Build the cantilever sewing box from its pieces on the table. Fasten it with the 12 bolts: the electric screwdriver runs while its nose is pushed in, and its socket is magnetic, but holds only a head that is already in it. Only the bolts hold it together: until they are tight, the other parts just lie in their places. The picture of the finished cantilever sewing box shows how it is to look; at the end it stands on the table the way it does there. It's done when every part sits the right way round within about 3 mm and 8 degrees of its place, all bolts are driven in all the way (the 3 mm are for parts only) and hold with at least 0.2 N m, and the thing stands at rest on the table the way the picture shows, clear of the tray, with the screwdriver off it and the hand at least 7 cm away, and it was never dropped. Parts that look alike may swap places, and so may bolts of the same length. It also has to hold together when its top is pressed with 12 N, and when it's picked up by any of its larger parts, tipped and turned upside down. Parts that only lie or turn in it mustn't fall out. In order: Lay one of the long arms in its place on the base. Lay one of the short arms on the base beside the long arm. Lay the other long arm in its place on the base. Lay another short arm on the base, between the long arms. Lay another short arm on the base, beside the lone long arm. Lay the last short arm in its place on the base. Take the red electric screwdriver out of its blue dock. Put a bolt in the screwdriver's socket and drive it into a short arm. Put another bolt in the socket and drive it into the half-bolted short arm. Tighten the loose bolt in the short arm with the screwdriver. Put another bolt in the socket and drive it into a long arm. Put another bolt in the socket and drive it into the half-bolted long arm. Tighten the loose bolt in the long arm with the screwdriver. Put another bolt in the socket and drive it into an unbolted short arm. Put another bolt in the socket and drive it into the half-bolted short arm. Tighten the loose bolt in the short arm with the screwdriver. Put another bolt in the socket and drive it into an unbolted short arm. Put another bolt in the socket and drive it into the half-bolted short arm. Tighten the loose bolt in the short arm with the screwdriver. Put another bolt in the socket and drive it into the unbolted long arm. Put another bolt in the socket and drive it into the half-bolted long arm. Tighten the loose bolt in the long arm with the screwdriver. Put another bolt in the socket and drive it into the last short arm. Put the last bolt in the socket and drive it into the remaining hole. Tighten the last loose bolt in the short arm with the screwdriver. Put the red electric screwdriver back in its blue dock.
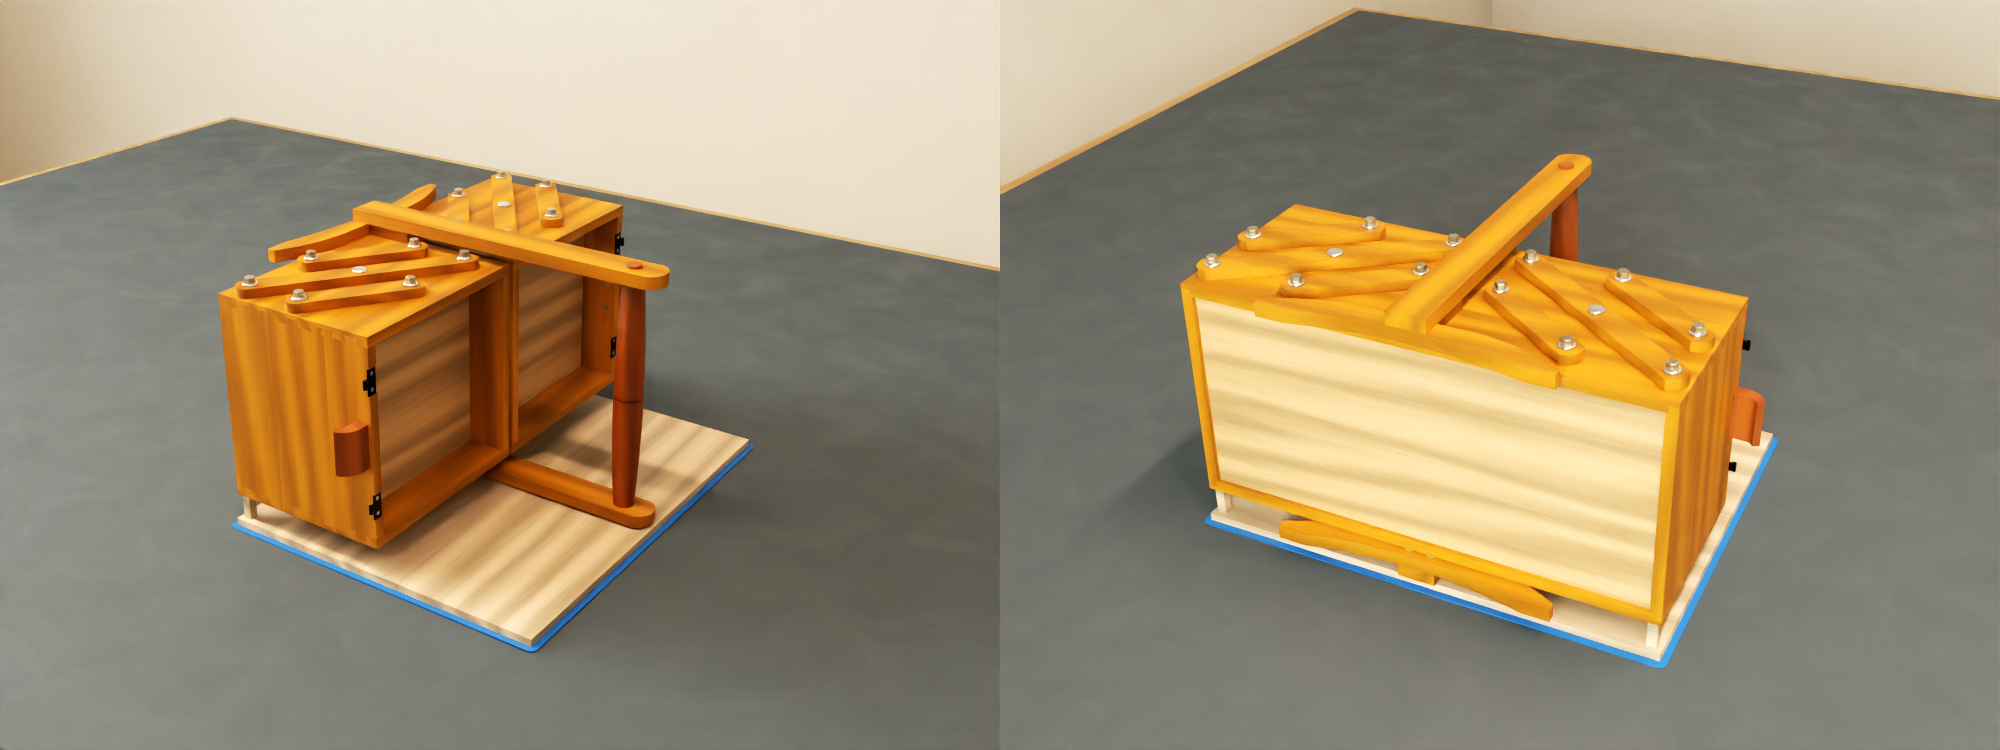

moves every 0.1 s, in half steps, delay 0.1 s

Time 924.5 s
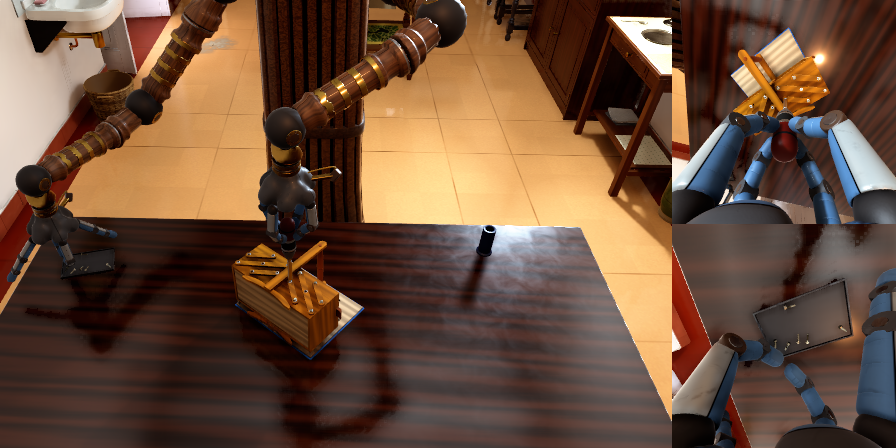C542 R309793540500600500563500423010t500485662i643500660m500515663r354500658e358721633 L475722493498600504587504452028t500523677i522500677m501476678r476500678e558618549

L500504503t497472481
L500504503t497472481
Lt497472481
Lt497472481
Lt497472482
Lt497472481
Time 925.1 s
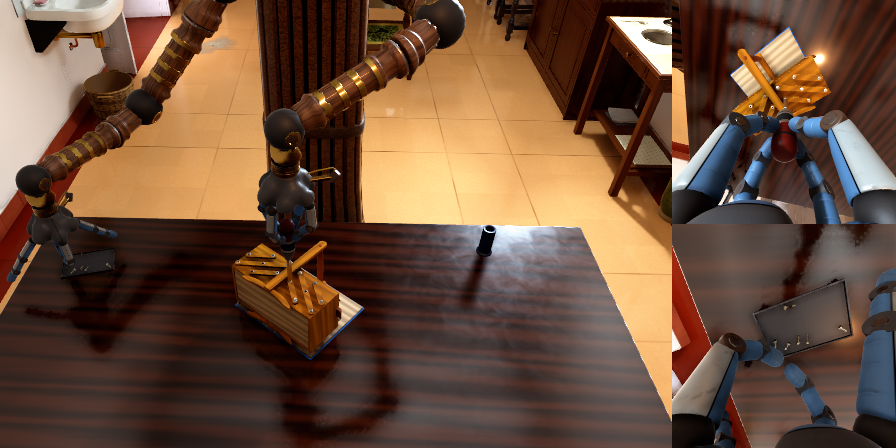C542 R309793540500600500563500423010t500485662i643500660m500515663r354500658e358721633 L474722493498600504587503452028t500523677i522500677m501476678r476500678e557619548

Lt497472481
Lt497472481
Lt497472481
Lt497472481
Lt497472481
Lt497472481
Lt497472481
Lt497472481
Lt497472481
Lt497472481
Lt497472481
Lt497472481
Lt497472481
Lt497472481
Lt497472481
Lt497472481
Lt497472481
Lt497472481
Lt497472481
Lt497472481i466500476
Lt497472481
Lt497472481r540502471
Lt497472481
Lt497472481
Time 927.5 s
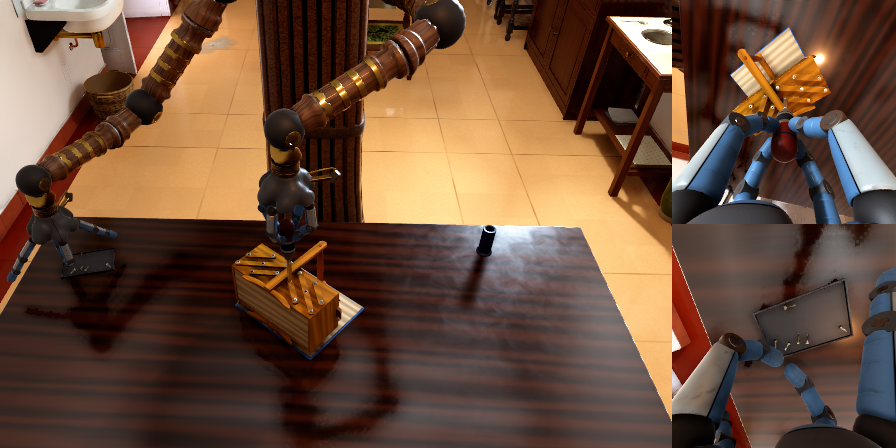C542 R309793540500600500563500423010t500485662i643500660m500515663r354500658e358721633 L474722493498600504587503452028t500523677i522499677m500476678r476500678e557619548

Lt497472482r540501472
L503500503t497472482
L503502503t497472482
Lt497472482
L503502503t497472482
L503502503t497472482
Lt497472482i466501477
L503502503t497472482
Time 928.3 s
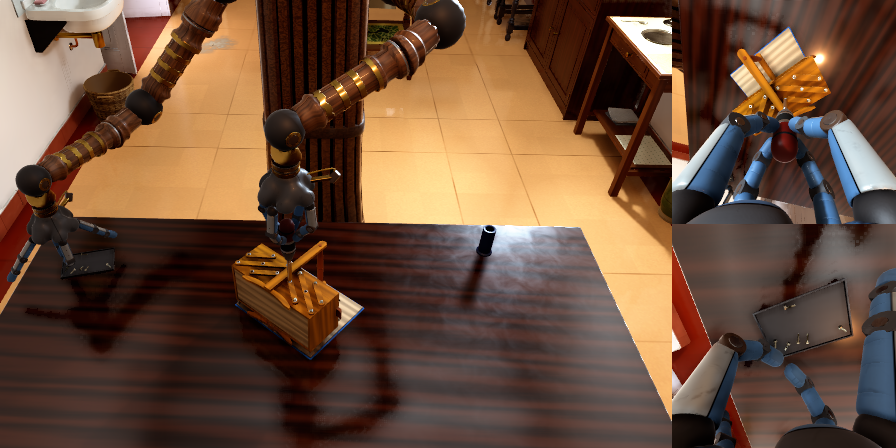C542 R309793540500600500563500423010t500485662i643500660m500515663r354500658e358721633 L474723493498600503587503452028t500523677i522499677m500476678r476500678e557619548

Lt497472481i466501476
Lt497472481
L503502503t497472481
Lt497472482
Lt497472482
Lt497472482
L503504503t497472481
Lt497472481
Lt497472482
Lt497472482
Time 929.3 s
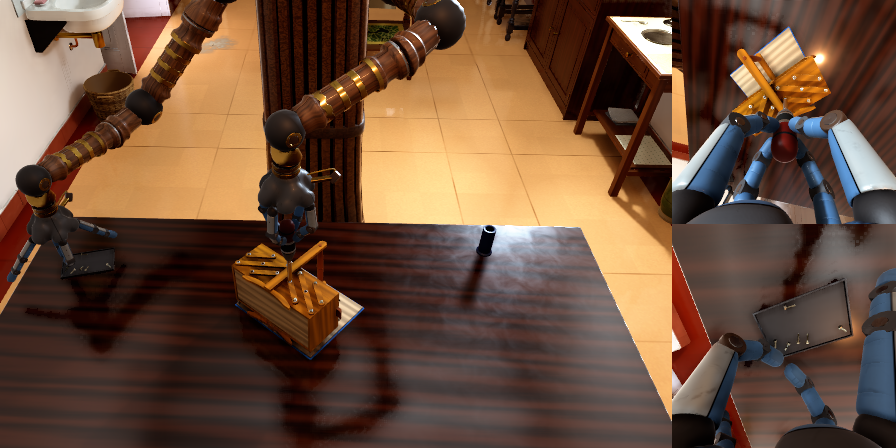C542 R309793540500600500563500423010t500485662i643500660m500515663r354500658e358721633 L474723493498600503587503452027t500523677i522499677m500476678r476500678e557619548

Lt497472482
Lt497472482
Lt497472482
Lt497472481
L502504504t497472481
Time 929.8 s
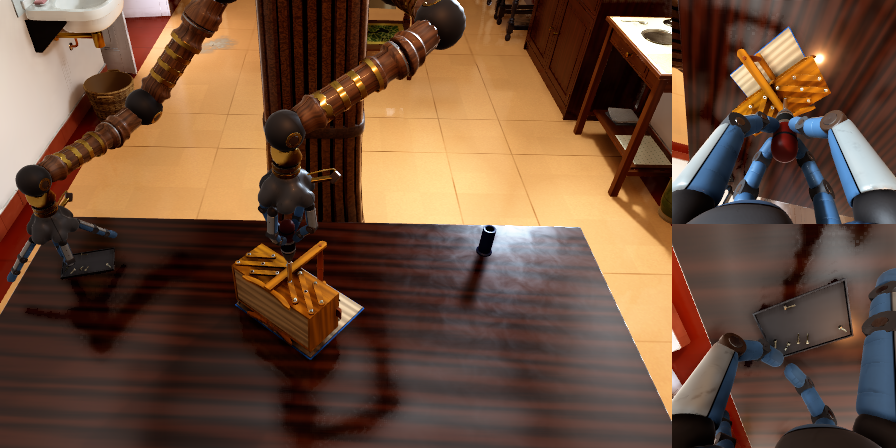C542 R309793540500600500563500423010t500485662i643500660m500515663r354500658e358721633 L474723493498600503587503452028t500523677i522499677m500476678r476500678e557619548

Lt497472482
Lt497472482
Lt497472482
Lt497472482
L503504503t497472482r540500472
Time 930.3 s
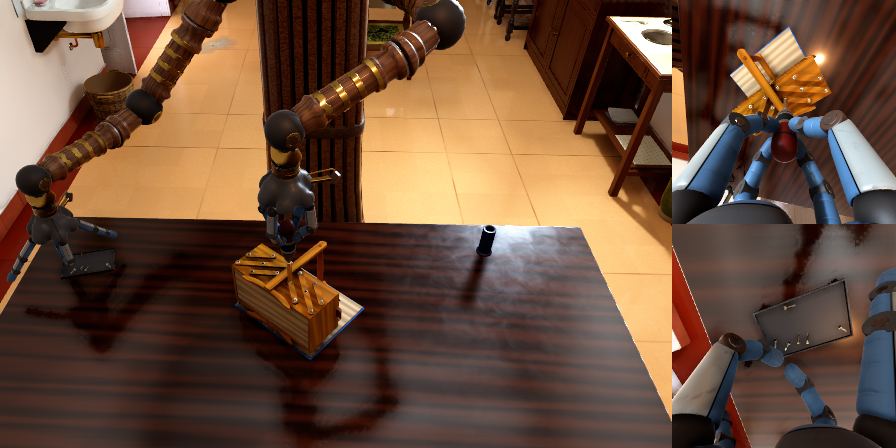C542 R309793540500600500563500423010t500485662i643500660m500515663r354500658e358721633 L474723493498600503587503452027t500523677i522499677m500476678r476500678e557619548

Lt497472482i466502477
Lt497472482
Lt497472481
Lt497472481
L503504503t497472481
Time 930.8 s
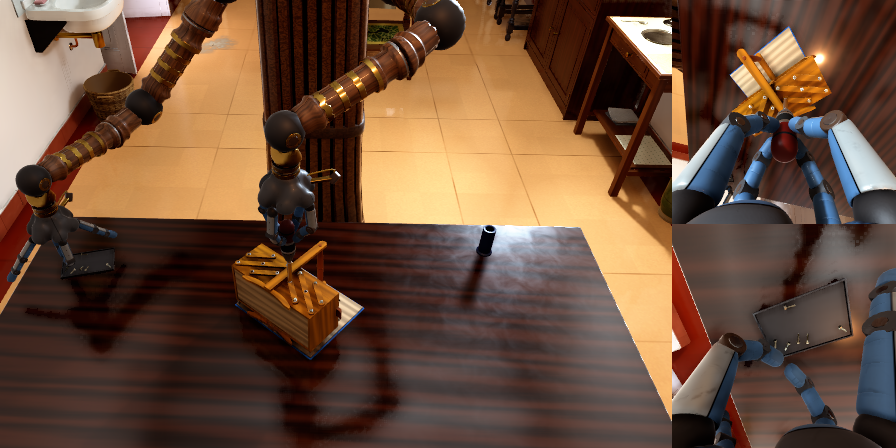C542 R309793540500600500563500423010t500485662i643500660m500515663r354500658e358721633 L474723493498600503587503452027t500523677i522500677m500476678r476500678e557619548

Lt497472481
Lt497472481
Lt497472481
Lt497472482
Lt497472482
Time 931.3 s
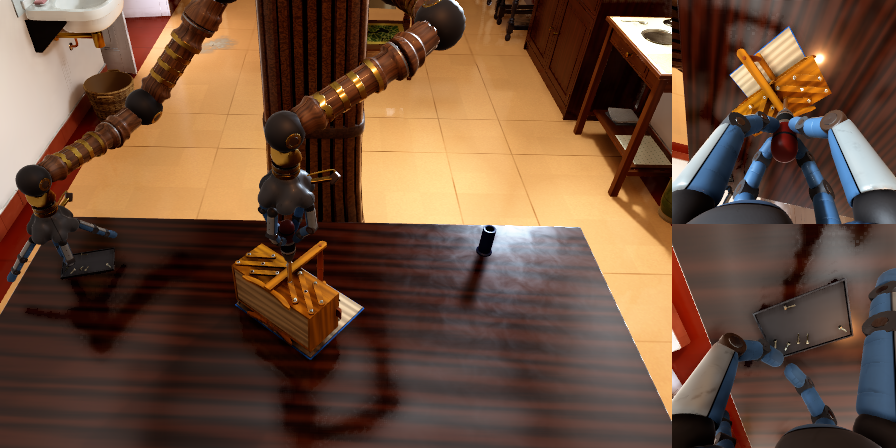C542 R309793540500600500563500423010t500485662i643500660m500515663r354500658e358721633 L474724493498600503587503452027t500523677i522500677m501476678r476500678e557620548

Lt497472481i466501476
Lt497472481
Lt497472481
Lt497472482
Lt497472482
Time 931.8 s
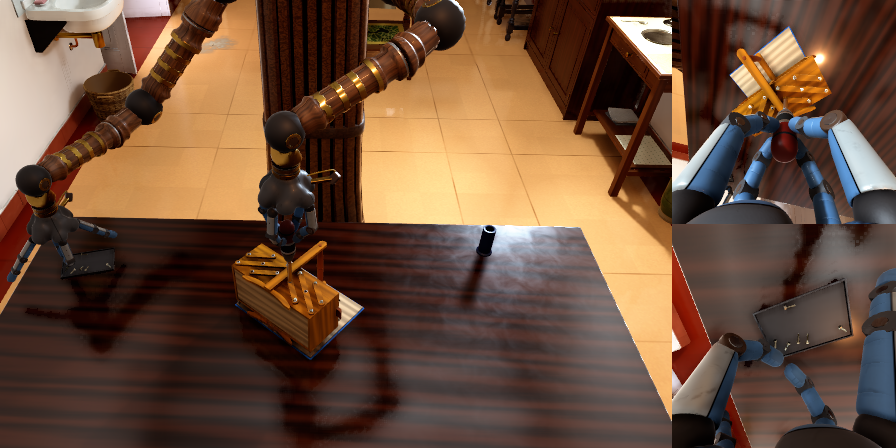C542 R309793540500600500563500423010t500485662i643500660m500515663r354500658e358721633 L474724493498600503587503452027t500523677i522500677m500476678r476500678e557620548

Lt497472482
Lt497472482
Lt497472482
Lt497472482
Lt497472482
Lt497472482
Lt497472482
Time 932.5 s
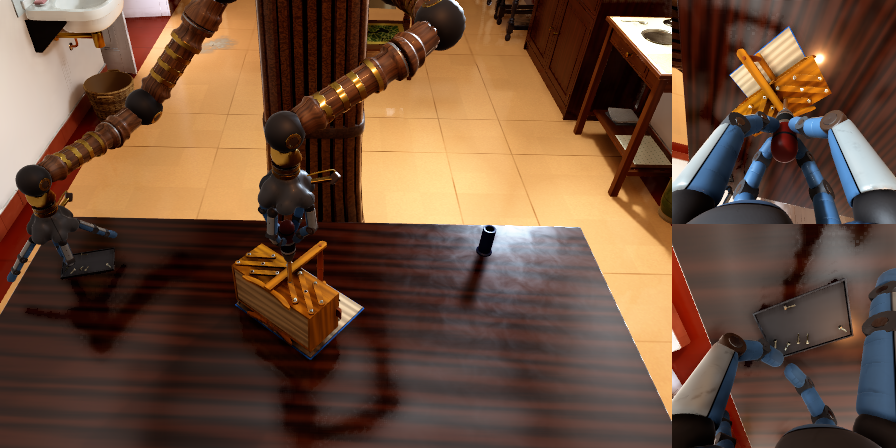C542 R309793540500600500563500423010t500485662i643500660m500515663r354500658e358721633 L474724493498600503587503452027t500523677i522500677m501476678r476500678e557620548

Lt497472482r540501471
Lt497472482
Lt497472482
Lt497472482
Lt497472482
Lt497472482
Lt497472482
Lt497472482
Lt497472482
Lt497472482
Lt497472482
Lt497472482
Lt497472482
Lt497472482
Lt497472482
Lt497472482
Lt497472482
Lt497472482
Lt497472482
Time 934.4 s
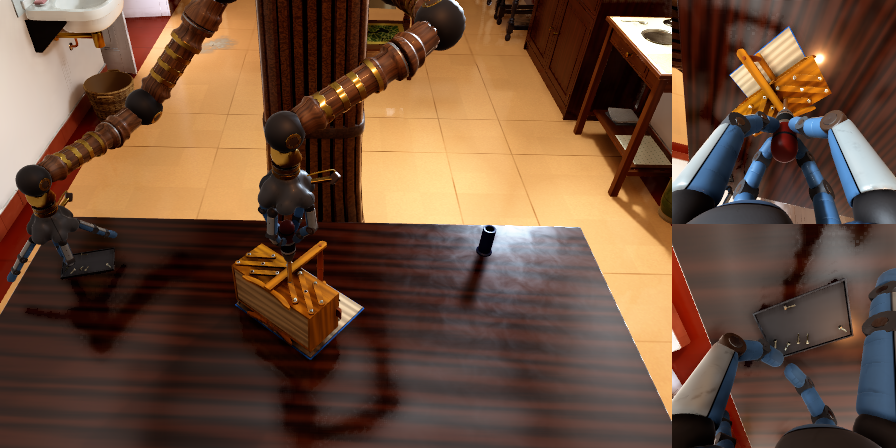C542 R309793540500600500563500423010t500485662i643500660m500515663r354500658e358721633 L474724493498600503587503452027t500523677i522500677m501476678r476500678e557620548

L503504503t497472482
Lt497472482
Lt497472482
Lt497472482
Lt497472482
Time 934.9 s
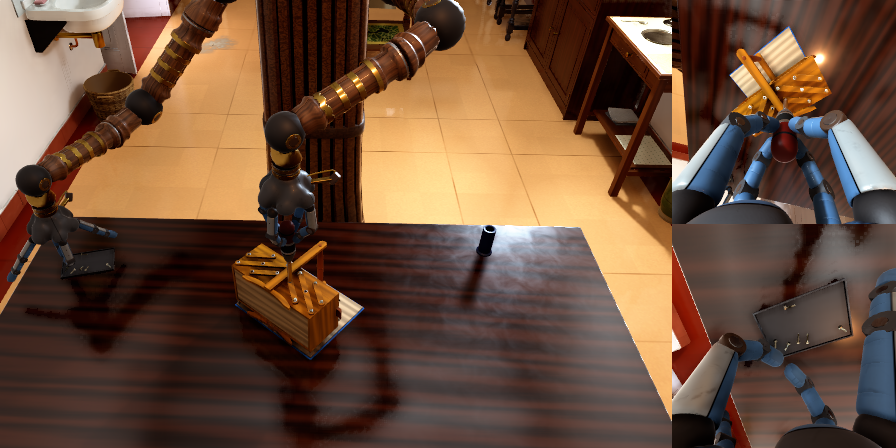C542 R309793540500600500563500423010t500485662i643500660m500515663r354500658e358721633 L474724493498600503587503452027t500523677i522500677m500476678r476500678e557620548

Lt497472482
L503504503t497472482
Lt497472482
Lt497472482
Lt497472482
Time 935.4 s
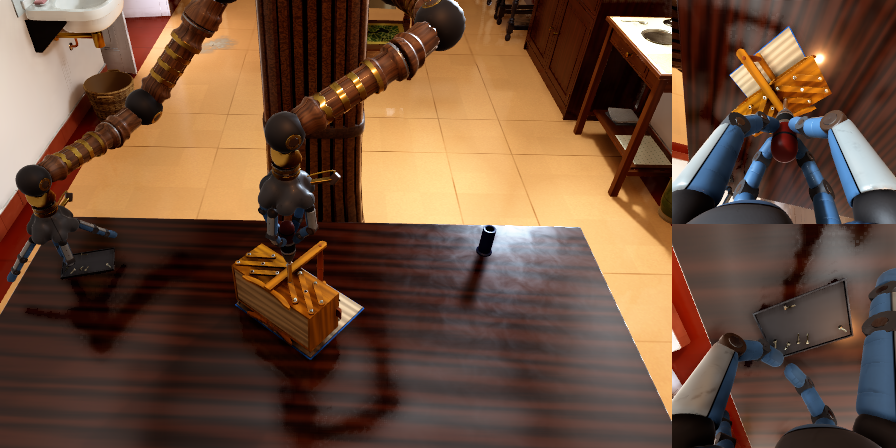C542 R309793540500600500563500423010t500485662i643500660m500515663r354500658e358721633 L474724493498600503587503452027t500523677i522500677m500476678r476500678e557620548

Lt497472482
Lt497472482
Lt497472482
L503504503t497472482
Lt497472482
